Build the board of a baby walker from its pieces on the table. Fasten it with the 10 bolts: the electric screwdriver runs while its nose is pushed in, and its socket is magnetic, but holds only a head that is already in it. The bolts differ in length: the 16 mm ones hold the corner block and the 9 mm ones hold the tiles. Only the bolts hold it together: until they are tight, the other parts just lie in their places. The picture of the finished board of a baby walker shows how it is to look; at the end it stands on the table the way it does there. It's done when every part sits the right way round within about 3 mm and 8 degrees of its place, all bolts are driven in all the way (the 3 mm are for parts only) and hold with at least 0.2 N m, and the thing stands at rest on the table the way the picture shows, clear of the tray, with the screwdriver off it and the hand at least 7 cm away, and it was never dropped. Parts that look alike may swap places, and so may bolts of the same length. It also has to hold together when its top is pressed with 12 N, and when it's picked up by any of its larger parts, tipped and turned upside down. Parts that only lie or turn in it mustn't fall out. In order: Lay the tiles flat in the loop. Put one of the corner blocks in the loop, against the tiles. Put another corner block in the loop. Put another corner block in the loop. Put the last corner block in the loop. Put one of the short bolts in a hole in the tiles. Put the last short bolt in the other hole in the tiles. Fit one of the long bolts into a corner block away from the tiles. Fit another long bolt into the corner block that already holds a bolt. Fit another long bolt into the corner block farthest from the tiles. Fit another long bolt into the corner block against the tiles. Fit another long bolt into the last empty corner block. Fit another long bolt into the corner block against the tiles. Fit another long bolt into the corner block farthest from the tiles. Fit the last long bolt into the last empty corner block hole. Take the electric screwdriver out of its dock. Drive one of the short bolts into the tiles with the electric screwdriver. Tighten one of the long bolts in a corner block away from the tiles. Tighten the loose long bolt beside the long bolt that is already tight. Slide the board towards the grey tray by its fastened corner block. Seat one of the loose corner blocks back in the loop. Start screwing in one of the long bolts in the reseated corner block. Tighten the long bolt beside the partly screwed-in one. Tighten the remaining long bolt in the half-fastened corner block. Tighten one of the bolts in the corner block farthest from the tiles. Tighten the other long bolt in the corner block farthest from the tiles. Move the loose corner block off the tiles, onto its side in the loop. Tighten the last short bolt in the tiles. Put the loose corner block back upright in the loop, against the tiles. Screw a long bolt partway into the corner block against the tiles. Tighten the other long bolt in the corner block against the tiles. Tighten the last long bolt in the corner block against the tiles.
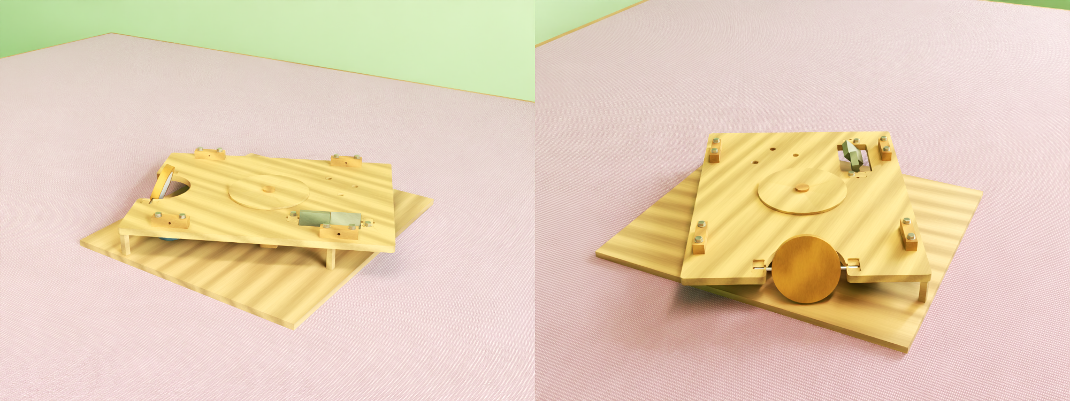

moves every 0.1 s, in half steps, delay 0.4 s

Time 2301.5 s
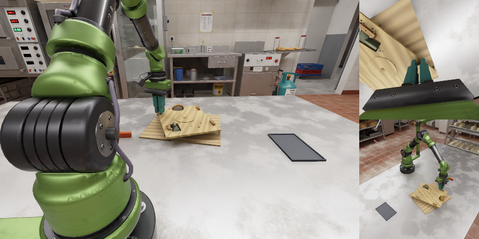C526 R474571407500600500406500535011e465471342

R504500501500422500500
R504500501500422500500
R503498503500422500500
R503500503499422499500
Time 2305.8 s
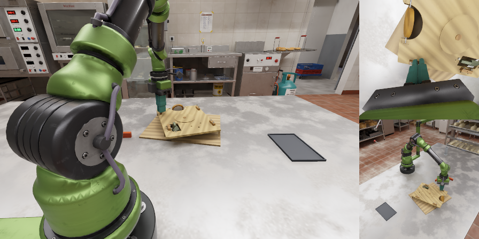C526 R475570410500600500559500420005e483475342

R501502496501578499500
R501502496500578500500
R498500496499578501500e490496499
R498500496500578500500
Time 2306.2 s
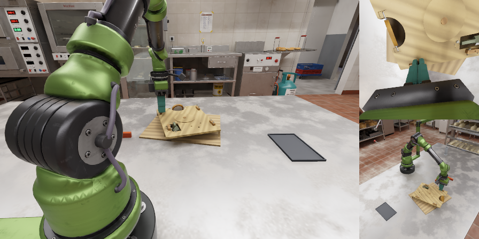C526 R475570409500600500515500401005e480474342

R497500494500578500500
R497500494500578500500
R498500496499578501500
R497500497499578501500
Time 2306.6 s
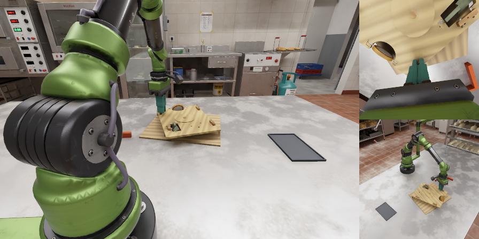C526 R475570408500600500459500409005e477472342

R497500497499578499500
R497500497499578499500
R497502497500578500500
R496502499500576500500
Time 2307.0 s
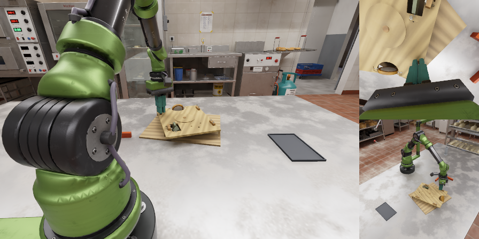C526 R475570408500600501416500446005e473471342

R496500499500576500500
R496500499500578500500
R496500502499578501500
R496500502499578501500
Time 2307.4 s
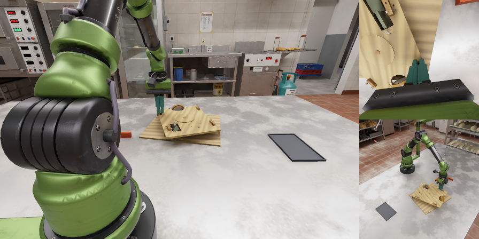C526 R474570407501600501400501501005e469471342

R496500502500578500500
R496500502501578499500
R497500503500576500500
R497500503501576501500
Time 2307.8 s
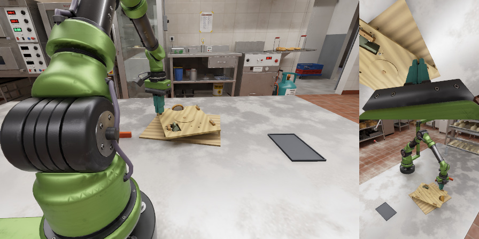C526 R473570408500600500416500555005e464471342

R497500503501578501500
R499500504500576500500
R499500504500564500500
R500500503500548500514
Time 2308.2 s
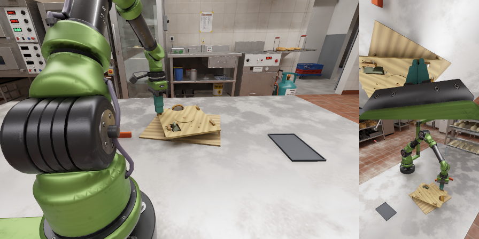C526 R473571408500600500459500591005e460472343

R500500503501528501507
hold
R500500500500502500500
R501498501501500499497
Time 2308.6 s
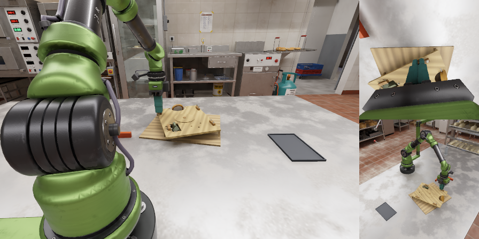C526 R473571409501600500509500600005e456473344

hold
R500500500500498500500
R500502500500486500500
R501502499500470500497
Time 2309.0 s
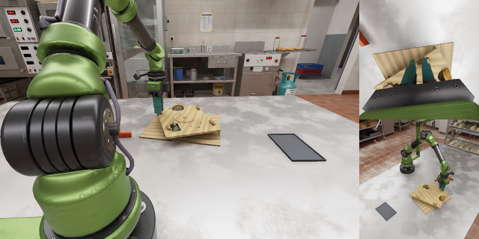C526 R473571409500600500518500598015e455474344

R500500497500450500500
R500500497499434499500
R501498496499424499500
R501498496500422500500
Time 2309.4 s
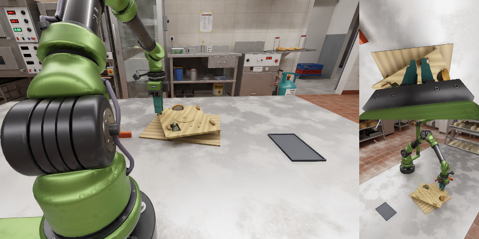C526 R473571409500600501511499599016e455473344

R504498496500422500500
R503500497500422500500
R503500497500424500503
R501500499500424500500
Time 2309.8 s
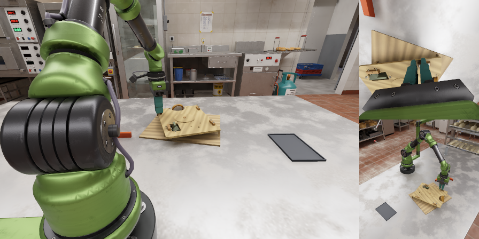C526 R473570408501600500463500593013e458472344

R501500499499422499500
R504500498499422499500
R506500500500422500497
R506500500499422501500
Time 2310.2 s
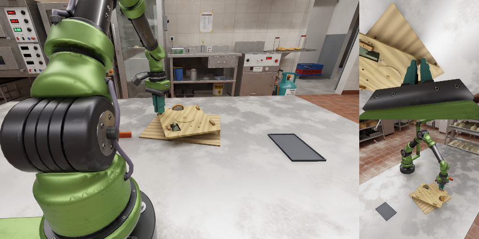C526 R473570408500600501418500558013e463471342

R504500501500424500500
R504500501500424500508
R503500500500422500500
R504500501500422500500
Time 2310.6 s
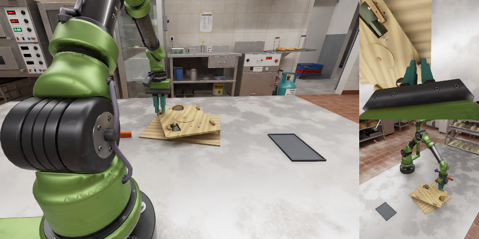C526 R474570407500600501400500504016e467471342

R503500503500422500500
R502500504499422499500
R500500503499422499500
R500502503500424500500
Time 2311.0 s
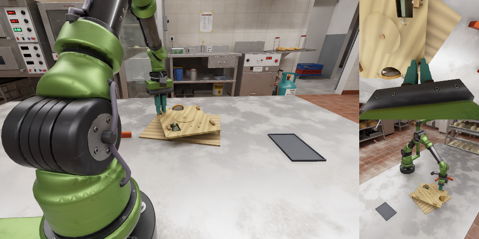C526 R475570408500600500414500449014e472471342

R500502503500424500500
R502500504500422500503
R502500504500422500500
R502500504500422500500
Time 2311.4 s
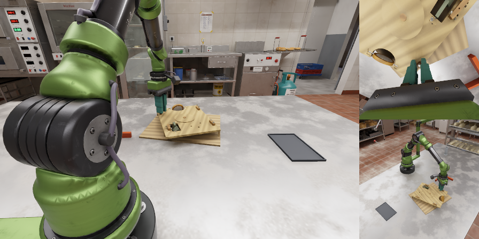C526 R475570408500600500455500411014e476472342

R500500506500422500500
R499500504500424500497
R497500503500436500500
R499500501500452500500
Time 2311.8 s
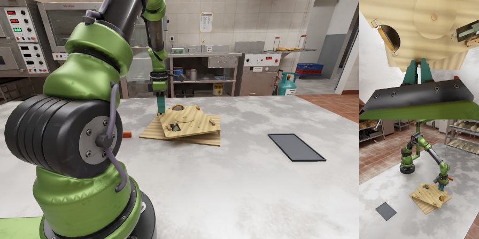C526 R476571409500600500511500401017e480473342

R499498501500472500500
hold
hold
R500502500500500500500
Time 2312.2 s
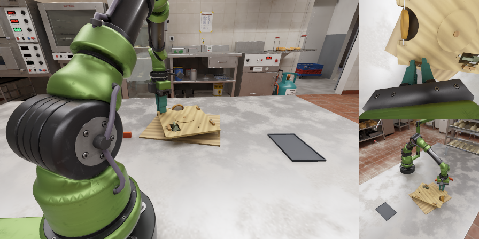C526 R475571410500600500554500416017e483475342

hold
R500500500
R500500500500500500503
R500500500500500500503
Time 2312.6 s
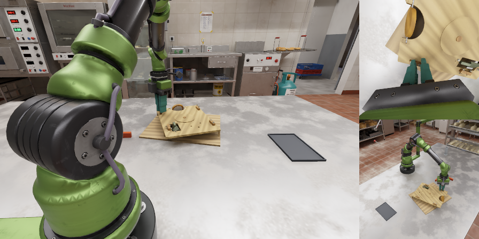C526 R475570410500600500564500423014e483475342

R500500500500500500503
R500500500500500500503
R499498501500500500497
hold
R499500501
hold
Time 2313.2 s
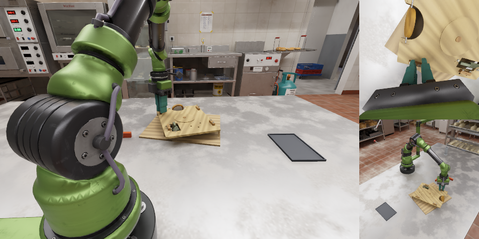C526 R475571410500600500564500424016e484475342

hold
hold
hold
hold
R500500500500500500497
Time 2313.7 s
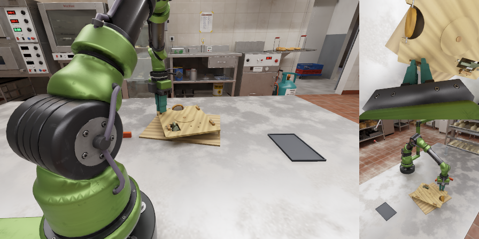C526 R475570410500600500565500424013e483475343

hold
hold
hold
hold
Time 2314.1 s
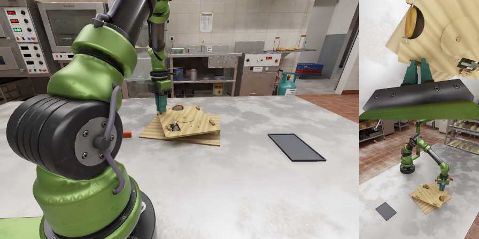C526 R475570410500600500565500424013e483475343

R500500500500500500497
hold
R500500500500500500497
hold
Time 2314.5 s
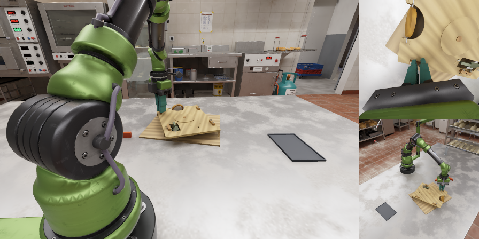C526 R475570410500600500565500424010e483475343

hold
R501500499500506500508
R501500499500522500500
R503500497500540500500
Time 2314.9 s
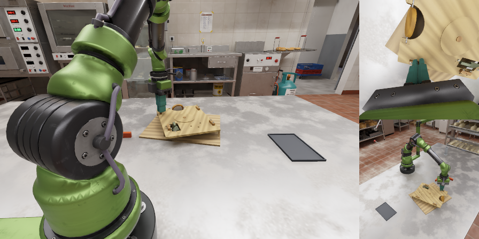C526 R475570410500600500565500424005e483475343

R503500497500558500500
R503500497500572500500
R501500496500576500500
R501500496500578500500
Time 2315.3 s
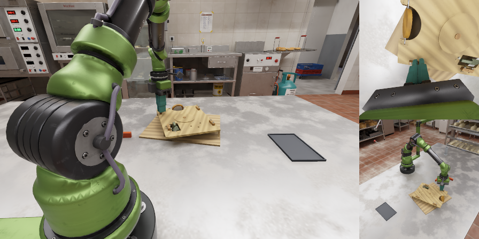C526 R475570410500600500556500417005e483475342

R501500496499578499500
R500500494499578499500
R500500494500578500500
R500500494500578500500
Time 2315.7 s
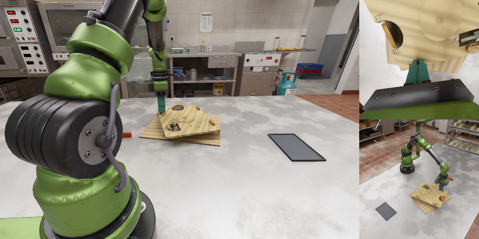C526 R475570409500600500507500400005e480474342

R498500496499576499500
R497500497499576499500
R497500497500578500500
R497500497500578500500
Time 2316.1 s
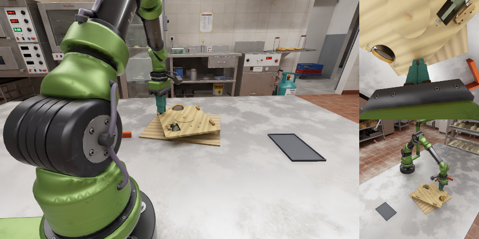C526 R475570408500600501452500413005e476472342

R497502497500578500500
R496500499500578500500
R496500499500578500500
R496500499500576500500
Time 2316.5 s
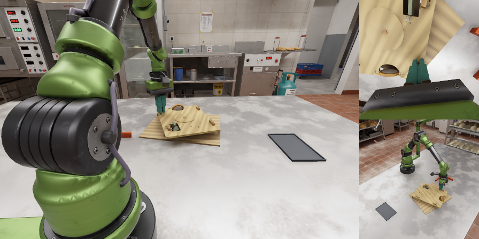C526 R475570408500600500412500453005e472472342

R497500500500576500500
R497500500500578500500
R499500501500578500500e489502503
R501500501500578500500
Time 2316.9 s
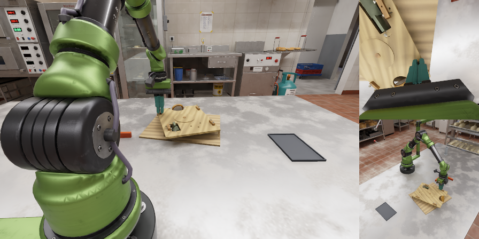C526 R474571408500600500400500508005e468471342

R500500503500578500500
R500500503500578500500
R499500501500578500500
R500500503501578499500
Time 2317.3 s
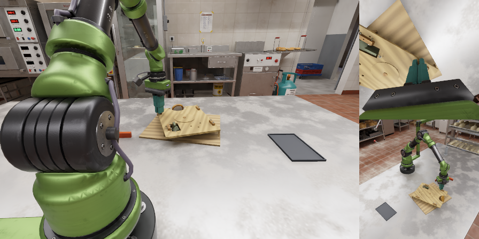C526 R473571408500600500420500561005e464471343

R500500503501576499500
R502500504500570500500
R502500504500558500500
R500500503500540500514
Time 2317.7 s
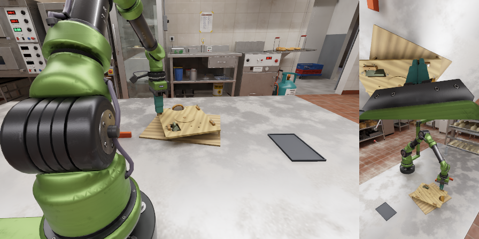C526 R473571408500600500466500594005e460472343

R501500501500518500506
R500500500
hold
R499498501501500499497
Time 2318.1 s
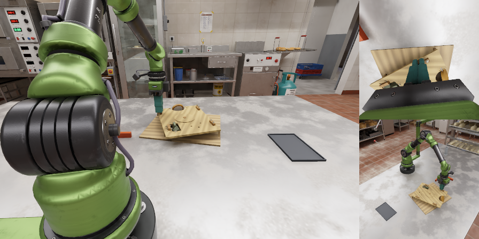C526 R473571409500600500513500599005e456473344

R499500501
R500500500500494500500
R500502500500478500500
R499500499500460500497
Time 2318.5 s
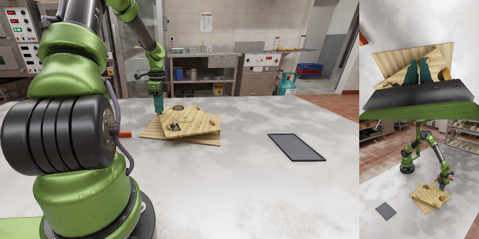C526 R473570409500600500518500598011e456474344

R500500497500440500500
R501500496500428500500
R501500496499424499500
R501500496499422499500
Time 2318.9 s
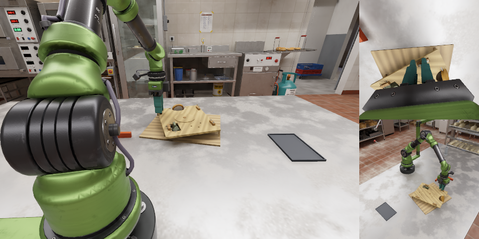C526 R473571409500600501507499600016e456473344

R501500496500422500500
R501500496500422500500
R503500497500422500500
R504500498500424500503
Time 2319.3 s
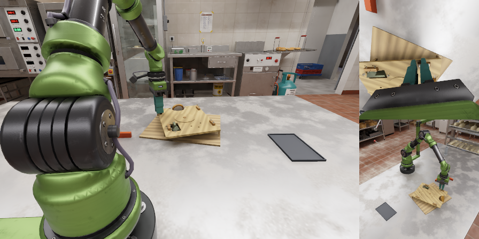C526 R473571408501600500457500590013e460472343

R504500498500424500500
R504500498499422499500
R504500498499422499497
R503500500500422500500
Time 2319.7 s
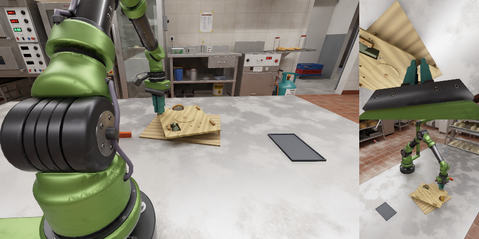C526 R473571408500600500418500557013e464471342

R503500500500422500500
R506500500500422500500
R504500501499424501500
R503500503500424500500
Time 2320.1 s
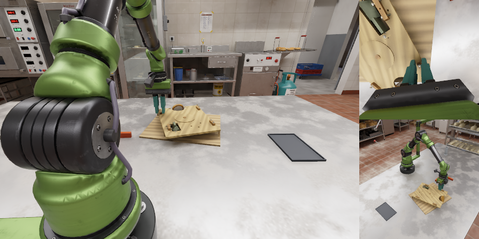C526 R474571407501600500400501497016e468471342

R503500503500422500500
R503500503499422499500
R503500503499422499503
R502498504500422500500
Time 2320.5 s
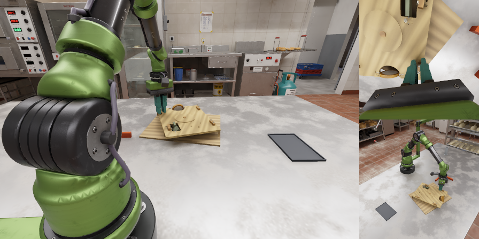C526 R475571408500600500418500443013e473471342

R500498506500424500500
R500500506500424500497
R499500504500422500500
R500500506500422500500
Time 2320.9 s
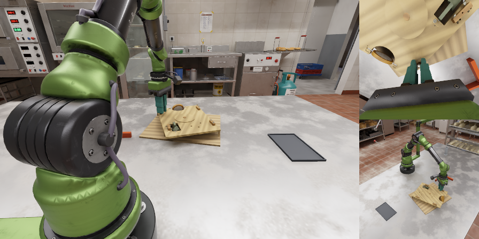C526 R476571408500600500455500411013e477472342

R499500504500422500500
R499500504500428500500
R499500501500444500500
R499502501500462500500
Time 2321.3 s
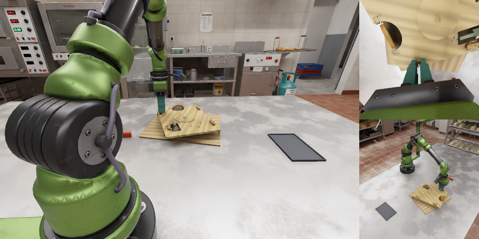C526 R475570409500600500511500401013e480474342

R499502499500482500503
R500500500
hold
R500500500500500500500
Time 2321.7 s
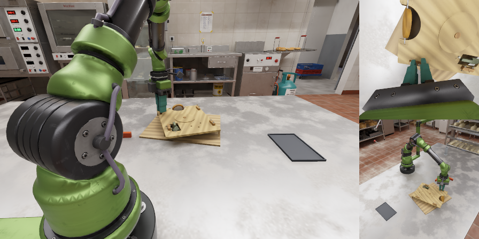C526 R475570410500600500558500418013e483475342

R499500501500500500497
hold
hold
hold
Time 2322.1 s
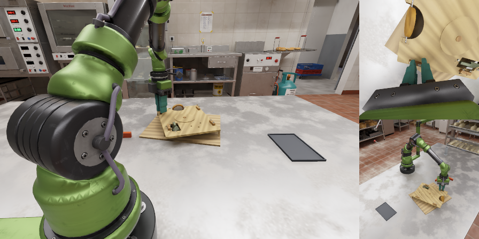C526 R475571410500600500564500423016e484475342

hold
hold
hold
R501500499500500500503
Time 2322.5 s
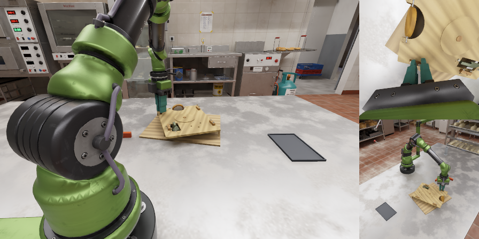C526 R475571410500600500564500423013e484475343

R501500499500500500503
R500500500500500500503
R500500500500500500503
R500500500500500500497
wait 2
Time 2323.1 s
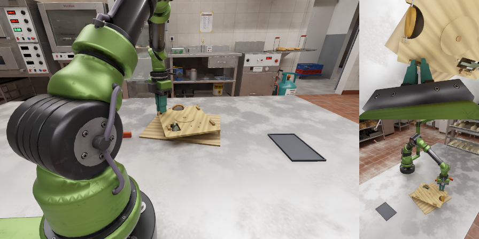C526 R475571410500600500564500423013e484475342

hold
hold
R501500501500500500497
hold
R501500501500500500497
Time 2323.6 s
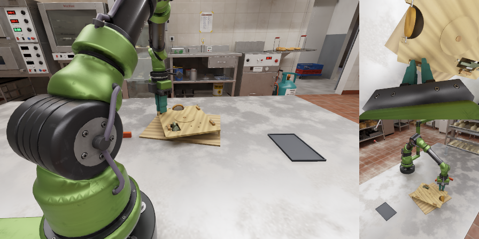C526 R475571410500600500564500423016e484475342

R500500500
hold
R500500497500512500500
R500500497500530500500
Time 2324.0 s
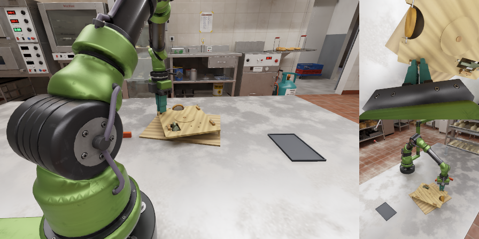C526 R475571410500600500564500423010e484475343

R500500497500550500500
R501502496500566500500
R501500496500576500500
R501500496500578500500
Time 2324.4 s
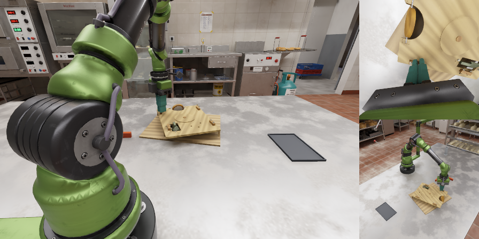C526 R475570410500600500562500421005e484475342

R501500496500578500500
R501500496500578500500
R500500494500578500500
R500502494500578500500
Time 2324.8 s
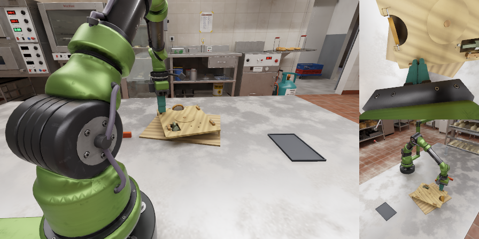C526 R476571409500600500521500402005e481474342

R498502496500576500500
R498502496499576501500
R498502496499578501500
R497502497499578499500
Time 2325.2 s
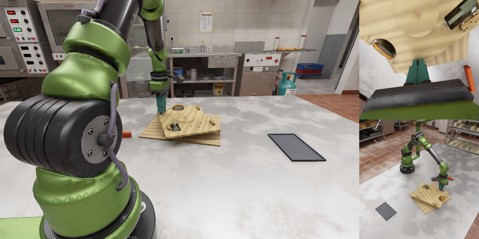C526 R476571409500600501465501406005e477472342

R497500497499578499500
R497500497500578500500
R497500497500578500500
R496500499500576500500
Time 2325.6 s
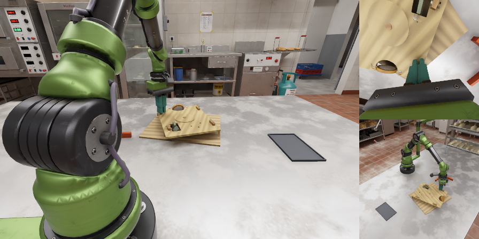C526 R475571408500600501420500440005e473472342

R496500499500578500500
R497500500500578500500
R497500500500578500500
R496500502500576500500
